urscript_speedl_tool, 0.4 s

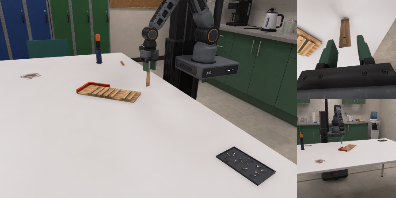R 18 359 1222, 3 100 -3, 77 0 64, 42. Base. Camera 469, 1 41 91, 100 -3 0

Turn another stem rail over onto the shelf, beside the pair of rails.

speedl(in_tool([-0.034, 0.001, 0.017, 0.01, 1.16, -0.01]), a=5)
rq_move(142)
set_base([0.000, 0.000, 0.000])
